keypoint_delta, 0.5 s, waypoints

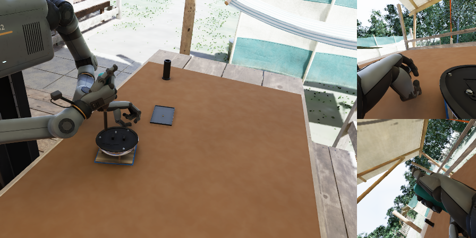R -194 409 861, -6 -35 93, 99 -16 0, 0, tips 71 93 79, 24 36 85, 6 26 71, -12 23 63. L -114 680 966, 57 77 -28, -78 40 -49, 2, tips 17 -33 108, 25 -59 109, 6 -44 75, -13 -40 67. Base. Camera 1478, 6 55 83, 99 -10 0

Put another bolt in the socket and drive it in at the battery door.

R531517555455502489454502497t494503500i500498493m500500494r500502495 L501499502502498499495502495t501500500i501501500m500500500r500500500 B500500500
